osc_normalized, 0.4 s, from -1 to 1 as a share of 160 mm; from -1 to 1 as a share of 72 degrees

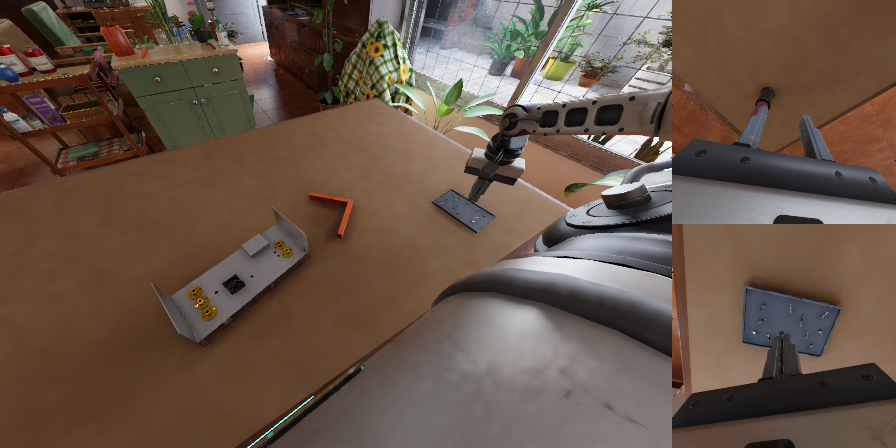R 278 -608 56, -1 1 -100, 88 48 0, 2. L 389 555 243, 0 -1 -100, -79 -61 1, 46. Base. Head -33 50. Camera 104 -42 477, 54 -35 -77, -55 -84 0

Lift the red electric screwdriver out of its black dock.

[0.000, 0.000, 0.000, 0.000, 0.000, 0.000, 1.00, 0.021, 0.330, -0.089, 0.003, 0.003, 0.152, 0.17, 0.000, 0.000, 0.000, 0.000, 0.000]
